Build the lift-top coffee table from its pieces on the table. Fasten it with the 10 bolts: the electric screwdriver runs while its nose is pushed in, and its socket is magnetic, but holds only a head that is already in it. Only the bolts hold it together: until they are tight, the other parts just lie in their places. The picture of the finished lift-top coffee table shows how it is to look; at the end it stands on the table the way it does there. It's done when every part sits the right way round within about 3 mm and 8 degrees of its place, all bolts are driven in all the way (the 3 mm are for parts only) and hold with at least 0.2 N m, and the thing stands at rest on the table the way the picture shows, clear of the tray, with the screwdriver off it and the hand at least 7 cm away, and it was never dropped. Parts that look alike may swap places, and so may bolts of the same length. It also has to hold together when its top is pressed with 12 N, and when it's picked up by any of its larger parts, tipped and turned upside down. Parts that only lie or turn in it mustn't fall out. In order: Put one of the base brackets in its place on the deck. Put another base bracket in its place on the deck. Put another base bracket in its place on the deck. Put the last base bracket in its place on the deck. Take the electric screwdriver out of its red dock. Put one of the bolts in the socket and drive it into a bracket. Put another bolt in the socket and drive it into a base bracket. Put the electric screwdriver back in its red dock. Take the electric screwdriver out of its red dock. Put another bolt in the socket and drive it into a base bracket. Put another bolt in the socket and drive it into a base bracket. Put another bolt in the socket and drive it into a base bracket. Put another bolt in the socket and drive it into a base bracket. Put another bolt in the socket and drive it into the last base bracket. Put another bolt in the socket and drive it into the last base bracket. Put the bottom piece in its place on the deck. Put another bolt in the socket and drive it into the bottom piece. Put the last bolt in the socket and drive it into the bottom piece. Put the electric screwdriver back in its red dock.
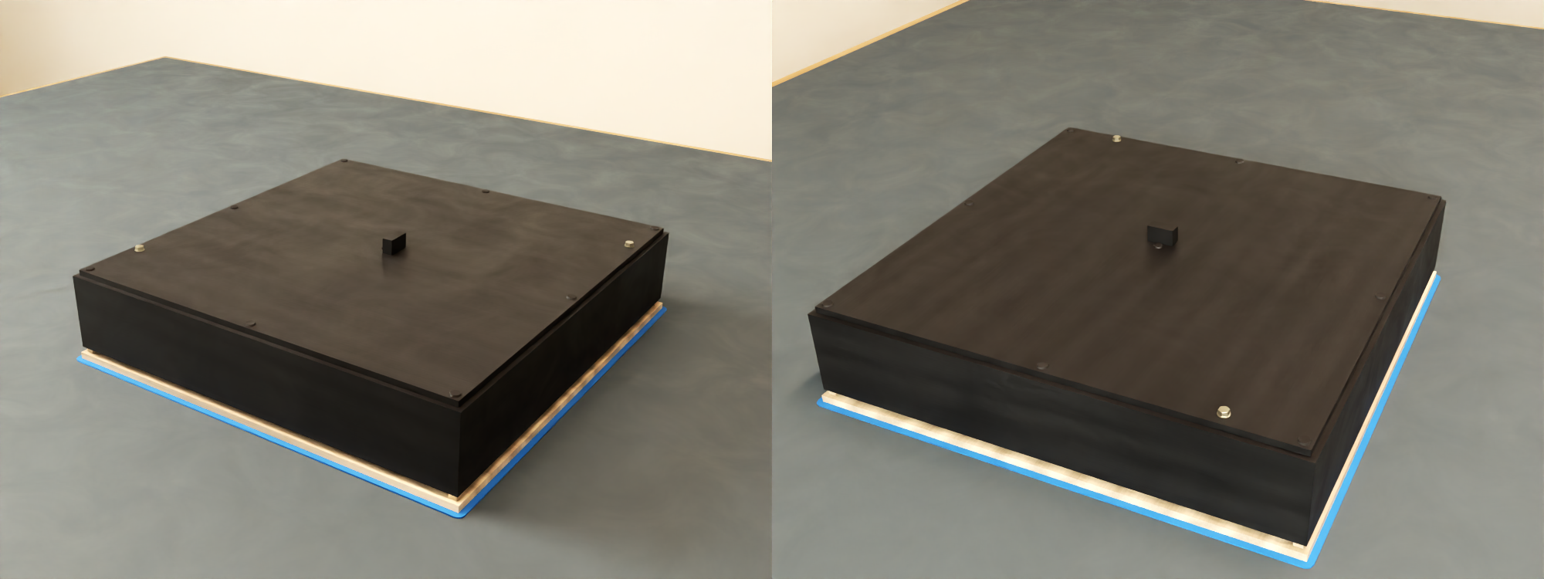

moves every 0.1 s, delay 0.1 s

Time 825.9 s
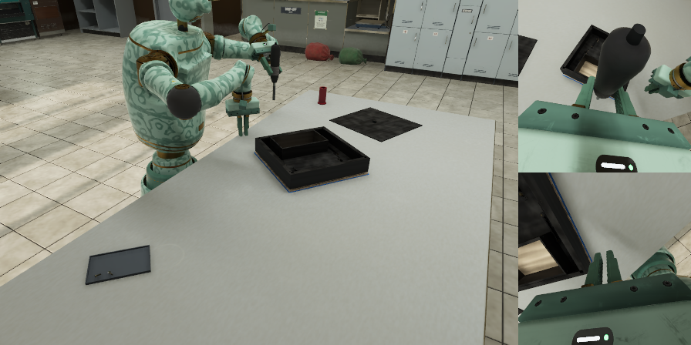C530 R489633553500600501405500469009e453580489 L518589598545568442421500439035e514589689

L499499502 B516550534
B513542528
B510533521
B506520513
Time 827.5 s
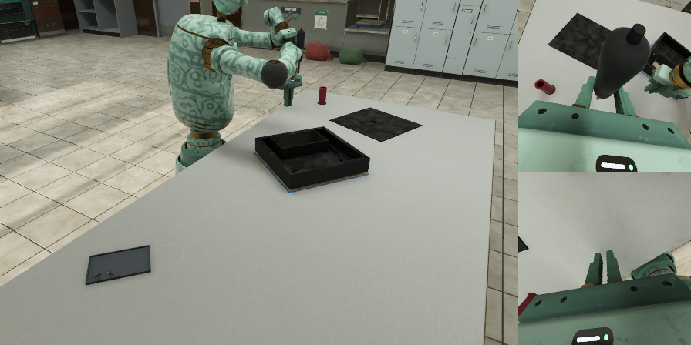C530 R533633631499600501417500445009e515580560 L550590683559568456440500420035e522589769

B517529521
B514524517
B510517512
B506510507
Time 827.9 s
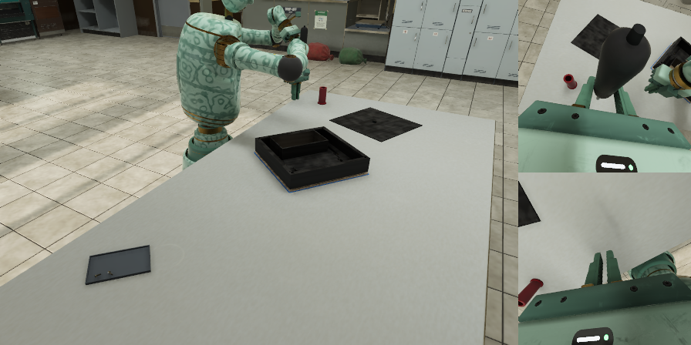C530 R542633651499600501420500440009e529580579 L555590704562568459445500416035e522589789

hold
B503503502
B505506505
B508509508
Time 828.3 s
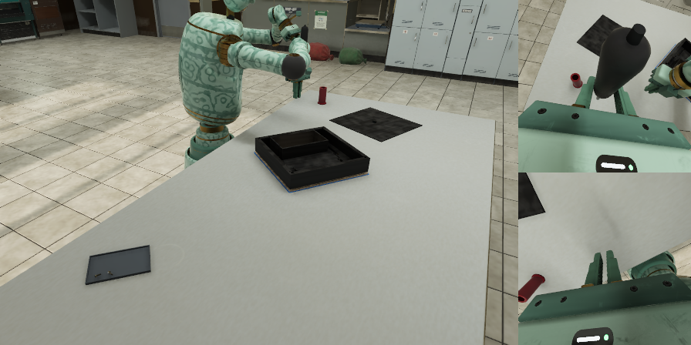C530 R544633656499600501421500438009e532580584 L556589708562568461446500416035e522589793

B512512511
B515515513
B517518515
B519520518
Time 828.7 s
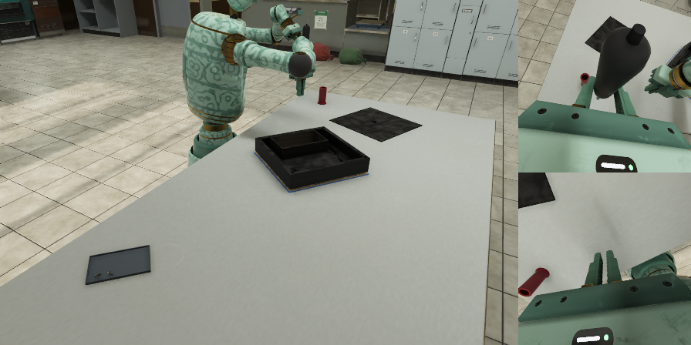C530 R549633665499600501423500436009e540580593 L560589718563568463449500414035e523589802

B520522519
B522524520
B523524521
B523524521
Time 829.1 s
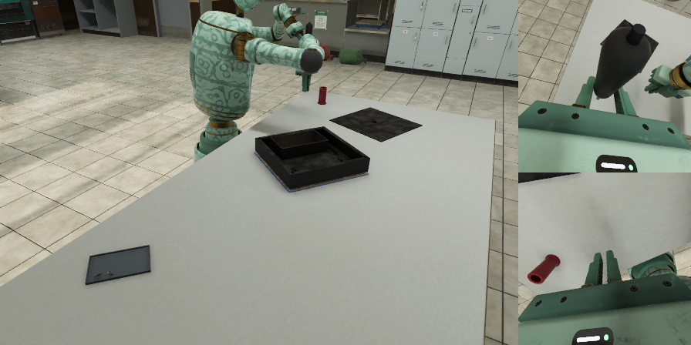C530 R558633683499600501427500432009e553580610 L566589737566568466454500411035e524589817

B522525521
B521524520
B520521519
B519520517
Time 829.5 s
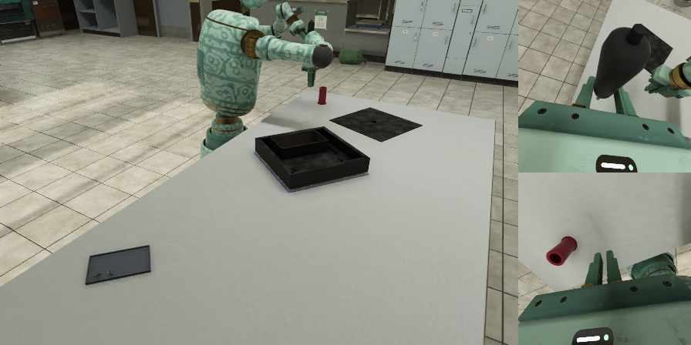C530 R566633701499600501431500428009e565580630 L570590755567568470459500409035e523589835

B517518515
B514515513
B511511510
B508508507
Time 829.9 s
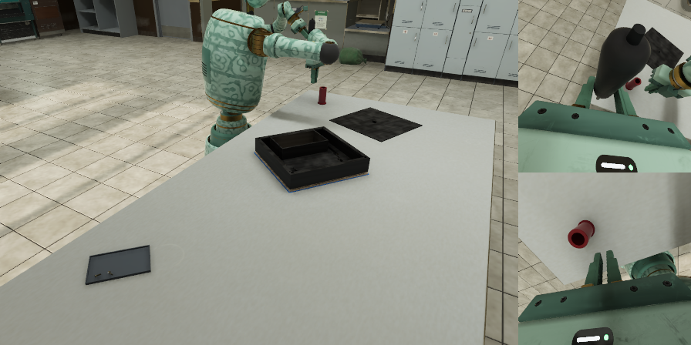C530 R572633718499600501435500424009e574580645 L573590772569568474465500406035e522589848

B505505504
hold
hold
hold
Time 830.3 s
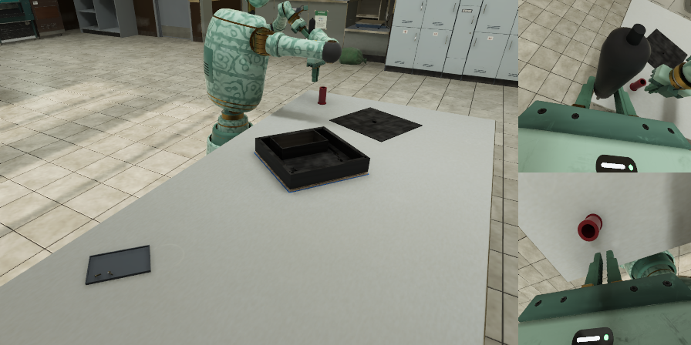C530 R573633723499600501436500423009e577580649 L574589777569568475466500406035e522589852

hold
hold
hold
hold
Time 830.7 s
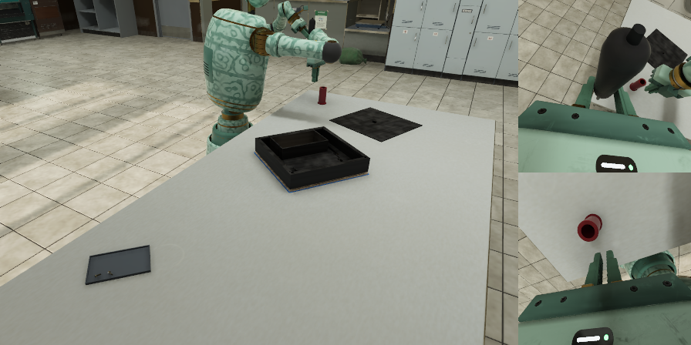C530 R573633722499600501436500423009e577580649 L574589777569568475466500406035e522589851

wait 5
R499498500
R499493500
R500486500
R500476499
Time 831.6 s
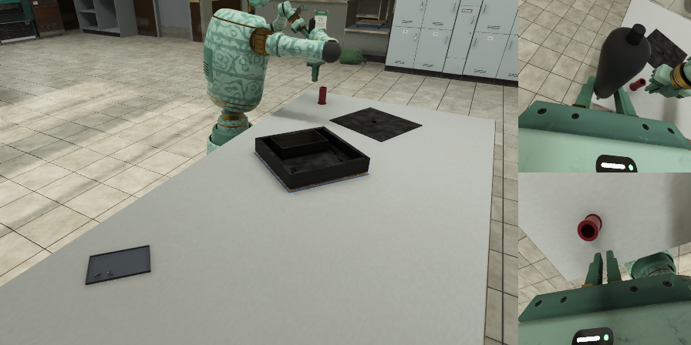C530 R573632722499600501436500423009e577579649 L574589777569568475466500406035e522589851

R502468496
R507468490500501500500
R514472483500502500531
R522481474500502500500
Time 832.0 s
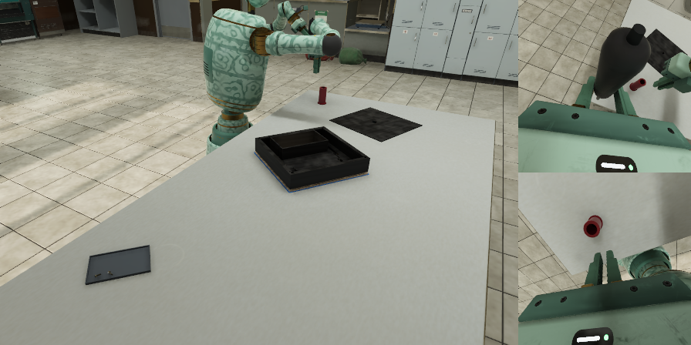C530 R575620720499600501436500423009e576572647 L574589777569567475466500406035e522589851

R528490466499503500500
R531496460499503500500
R532499459500503500500
R534500459500503500500
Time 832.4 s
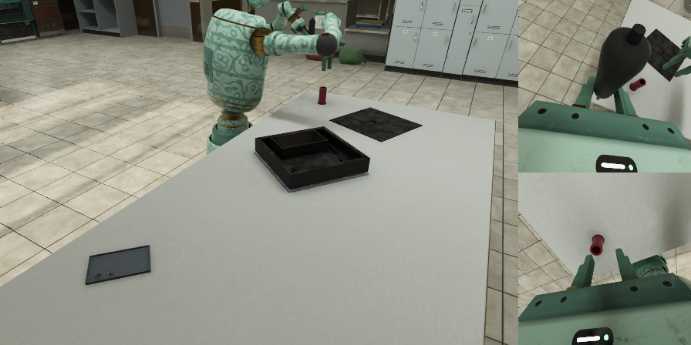C530 R587614706499600501433500426040e568572637 L574589777569568475466500406035e522589851

R535500459499503499500
R534500458499504499500
R534499457499504499500
R534500457499503499500
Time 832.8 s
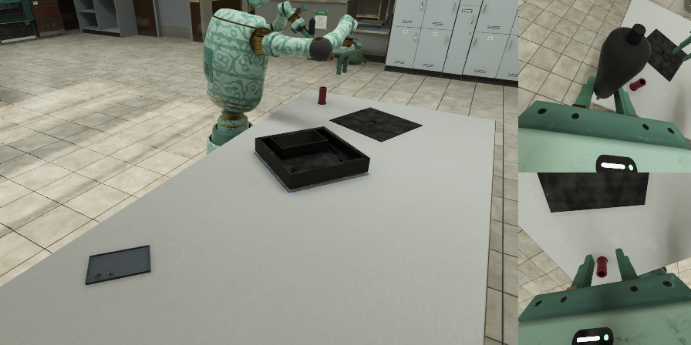C530 R602614688499600501429500429040e562574629 L574589777569568475466500406035e522589851

R534501458499503499500
R534500458499504499500
R533500458499504499500
R532503460500503499500
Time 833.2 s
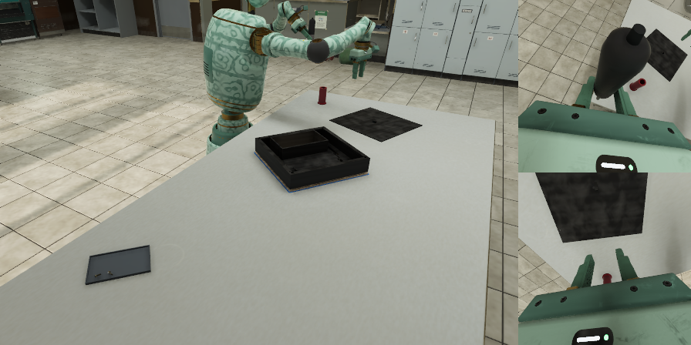C530 R617614669499600501426500433040e560575628 L574589777569568475466500406035e522589851

R532508462499503499506
R530518464499503499500
R527527468499503499500
R523535472
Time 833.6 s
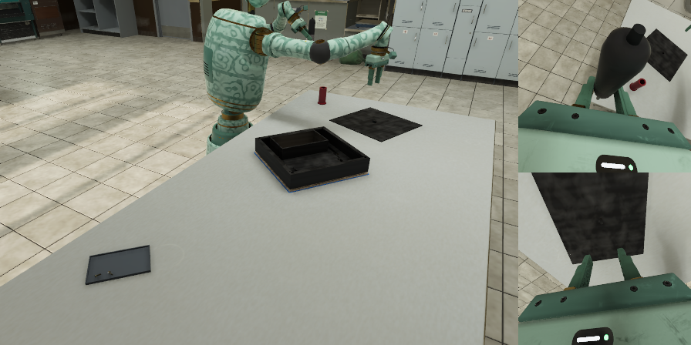C530 R631618653499600502423500437046e563577631 L574589777569568475466500406035e522589851

R520540476499502499500
R518539479
R516533483499501499500
R511524488
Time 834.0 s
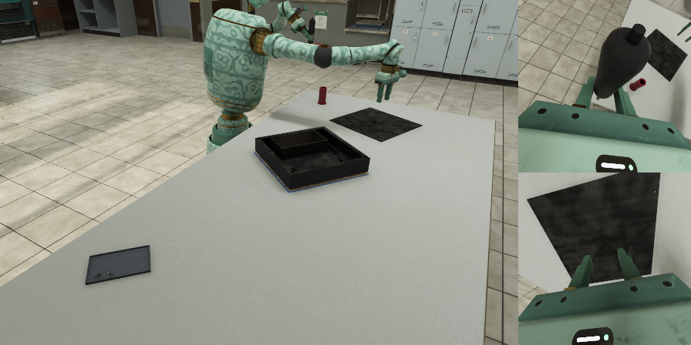C530 R641634641498600502421500439046e569583637 L574589776569568475466500406035e522589851

R507515492499501498500
R503507496
hold
R500500500499500500500
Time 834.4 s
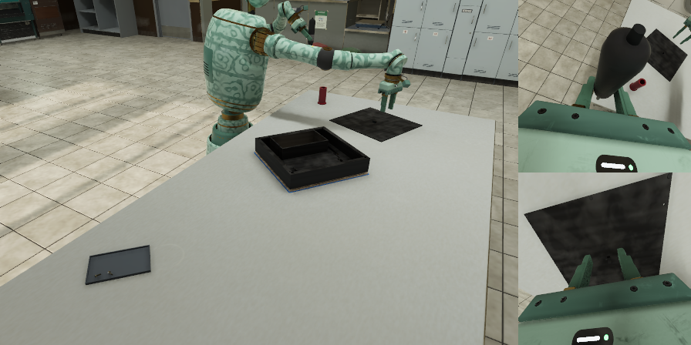C530 R644642637499600501420500440046e571586641 L574589776569568475466500406035e522589851

hold
hold
hold
hold
hold
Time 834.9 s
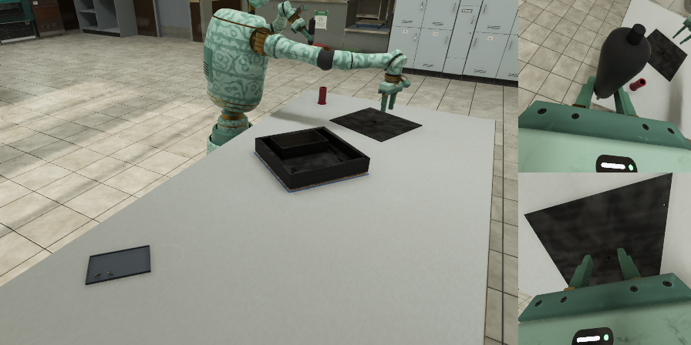C530 R644642637499600500420500440046e572586641 L574589776569568475466500406035e522589851

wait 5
R498500501500500500488
R496503503
R493509508e493500491
R489516514
R486521517
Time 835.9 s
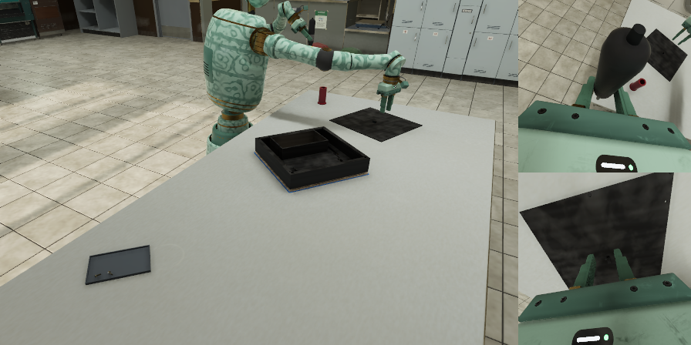C530 R643644639499600500420499440034e570586639 L574589776569568475466500406035e522589851

R484523518501501500500
R486522515501501500492
R491519509
R496516505
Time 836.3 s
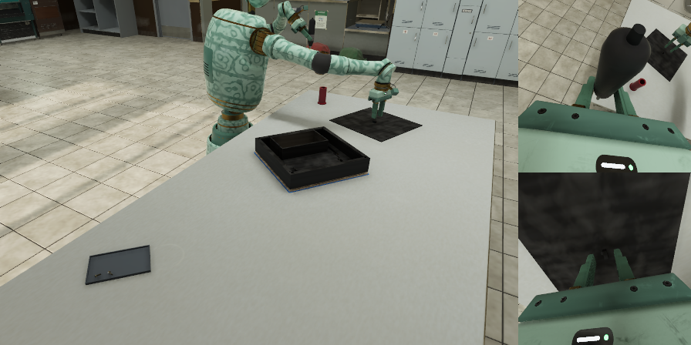C530 R637654646500600500419500441029e566589634 L574589776569568475466500406035e522589851

R498512502
R499508500
R500504500
R500501500
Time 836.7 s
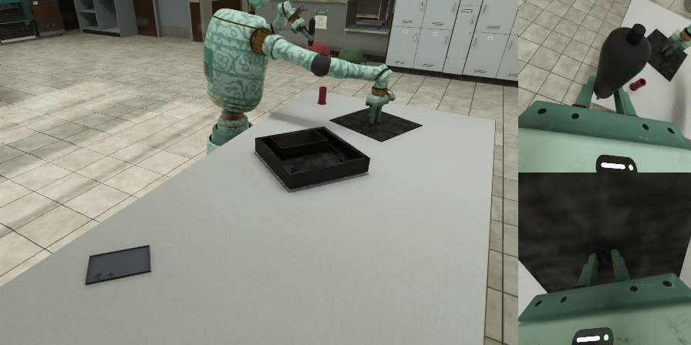C530 R636660648499600501419500441026e566591635 L574589776569568475466500406035e522589851

R499500500
R499499500500500500474
hold
hold
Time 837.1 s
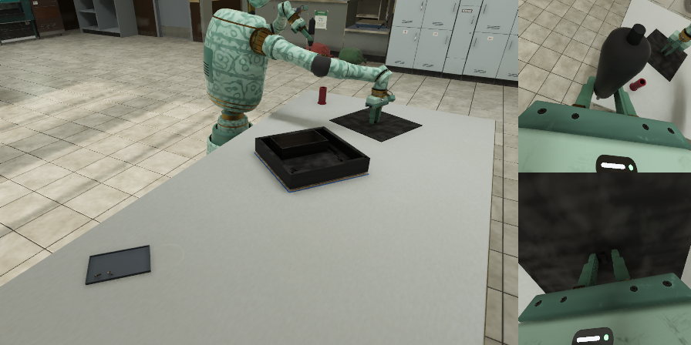C530 R636661648499600501419500441024e566591635 L574589776569568475466500406035e522589851

hold
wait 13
R499497500
R499493500
R499488500
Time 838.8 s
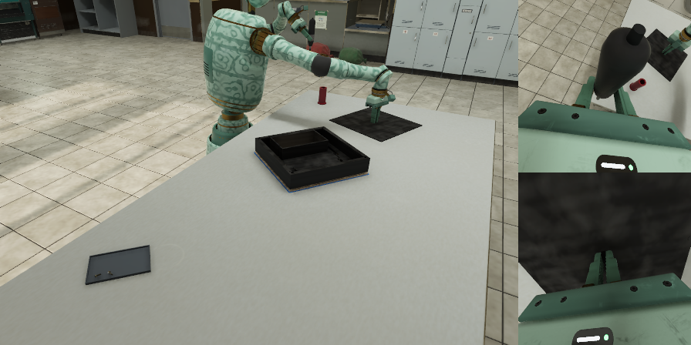C530 R636660648499600500419500441007e566591635 L574589776569568475466500406035e522589851

R499481500
R499474500
R500468500
R499465499
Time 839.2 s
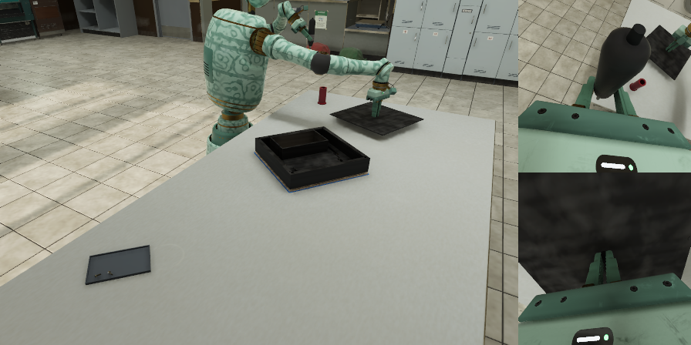C530 R636651648499600500419500441007e565588633 L574589776569568475466500406035e522589851

R499466500
R500471500
R500477500
R499485500
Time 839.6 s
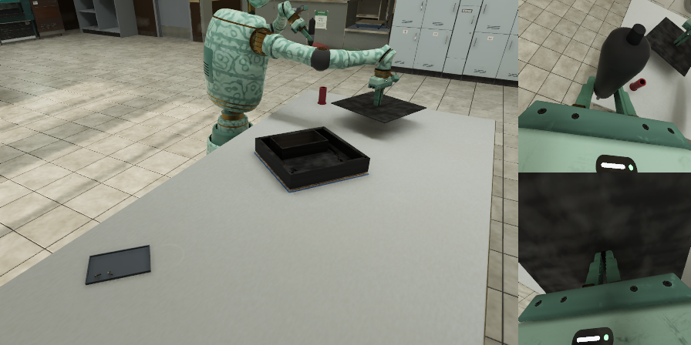C530 R636638648499600501419500441007e565584632 L574589776569568475466500406035e522589851

R499492500
hold
hold
R499498501
hold
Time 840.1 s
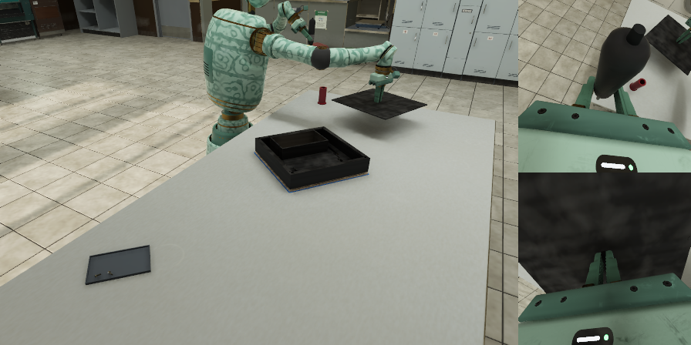C530 R636635648499600501419500441007e565583632 L574589776569568475466500406035e522589851

hold
hold
B498498498
B493493495
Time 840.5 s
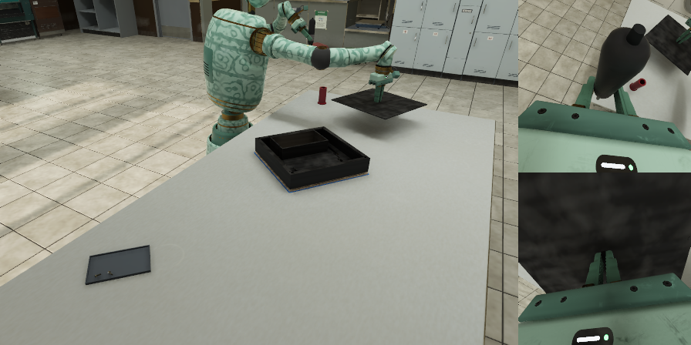C530 R636635648499600501419500441007e565583632 L574589776569568475466500406035e522589851

B488487492
B483482489
B478478486
B474474484
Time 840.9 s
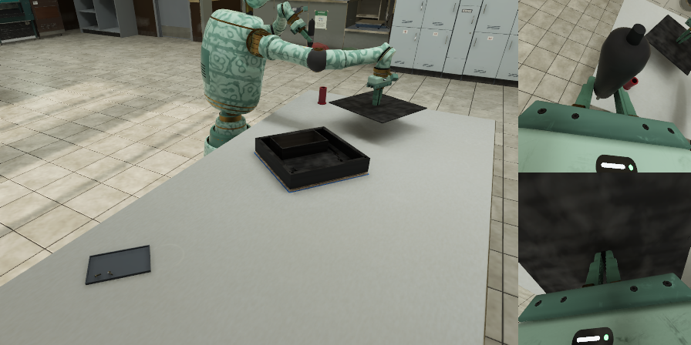C530 R630635635499600500418499443007e559583623 L572590765568568473463500407035e522589843

B471471481
B468468479
B466466478
B466465478
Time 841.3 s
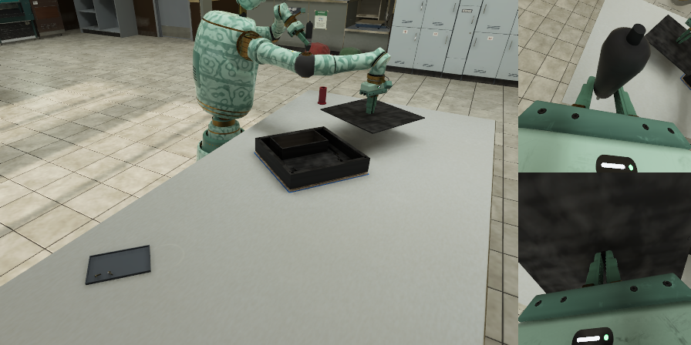C530 R615635608499600501414500448007e545583601 L566590741567568469458500409035e521589823

B466466478
B466466478
R499498500 B468468480
B470470481
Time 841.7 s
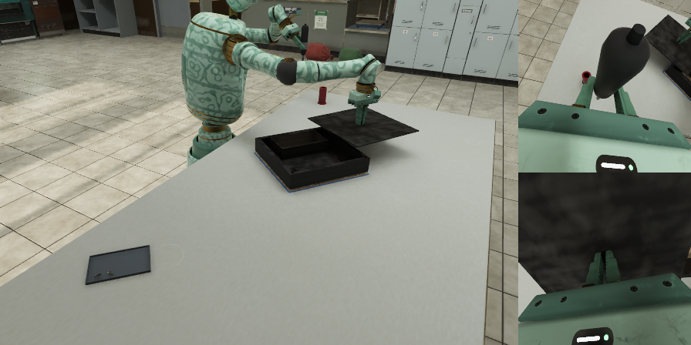C530 R597635578499600501411500454007e527583577 L557589715564568464452500413035e518589800

B474474483
B478478485
B483482488
B488487492
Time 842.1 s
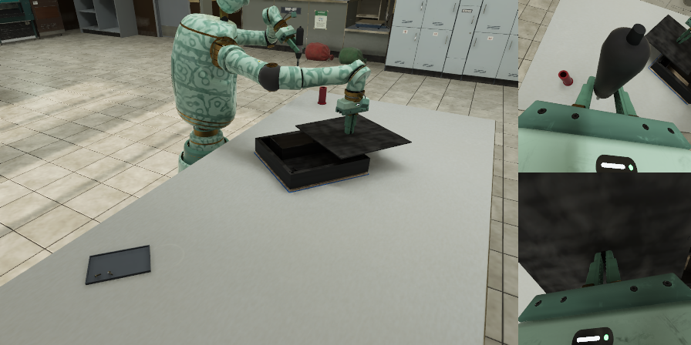C530 R584635559499600501409500458007e512583558 L550589697563568461448500415035e514589782

B493492496
B497497498
B497496497
B494490495
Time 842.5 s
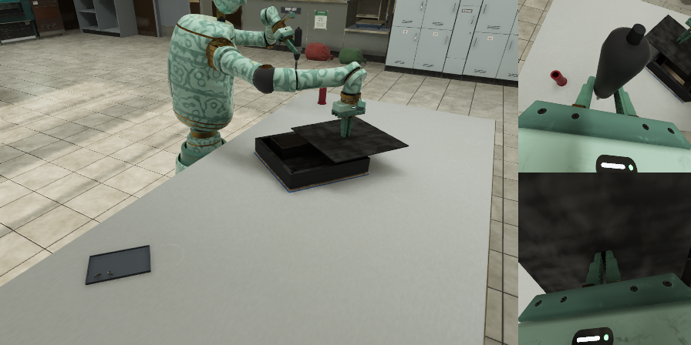C530 R579635552499600501408500460007e507583553 L547589691562568460446500416035e513589776

B490483491
B486478488
B483473485
B481469483
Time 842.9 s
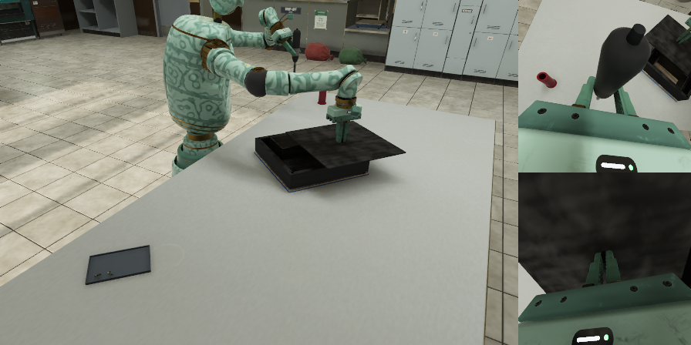C530 R571635539499600501407500463007e500583543 L544589678561568458444500417035e512589766

B478465481
B476462479
B475460478
B474459477
